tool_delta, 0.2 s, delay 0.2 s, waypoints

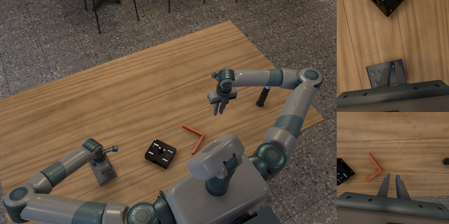R 261 1226 839, 0 100 0, 96 0 28, 21. L -280 1371 589, 14 99 7, 42 0 -91, 15. Base. Camera 1403, 1 83 56, 100 -1 0

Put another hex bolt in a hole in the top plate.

R500500500500500499500 L497500513 B500500500
